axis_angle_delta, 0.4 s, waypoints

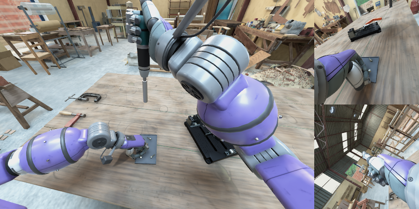R 440 154 505, 1 98 18, 100 -2 7, 0, tips 64 96 79, 22 35 62, 5 32 59, -11 30 56. L 365 128 12, -16 -14 -98, -66 75 0, 0, tips 18 -39 105, 19 -55 107, 7 -45 63, -10 -43 56. Base. Head 10 42. Camera 182 15 515, 73 13 -67, 18 -98 0

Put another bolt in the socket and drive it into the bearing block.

right position: 0.0 0.0 0.0; rotation: -1.00 -0.01 -0.02 0.3; thumb: 0.0 0.0 0.0; index: 0.0 0.3 -0.2; middle: 0.0 0.5 -0.4; ring: 0.0 0.2 -0.3
left position: 0.0 -0.1 1.4; rotation: -0.98 -0.13 -0.16 0.1; thumb: 0.0 -0.2 -0.1; index: 0.0 0.3 -0.2; middle: 0.0 0.0 0.0; ring: 0.0 0.0 0.0
base: 0.0 0.0 0.0
